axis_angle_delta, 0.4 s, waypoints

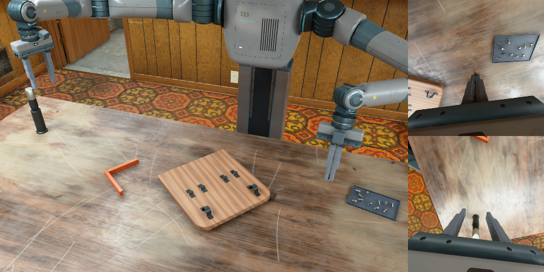R 531 -711 261, 0 1 -100, 93 -38 0, 62. L 531 336 89, 30 -3 -95, 12 99 1, 3. Base. Camera 1486 259 857, -77 -28 -57, -33 94 -1

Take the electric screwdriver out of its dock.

right position: -2.3 -10.1 -0.3; rotation: -0.22 0.16 0.96 2.0
left position: 0.5 -2.4 0.1; rotation: -0.03 0.20 0.98 34.6; gripper: 0.0
base: 0.0 0.0 0.0
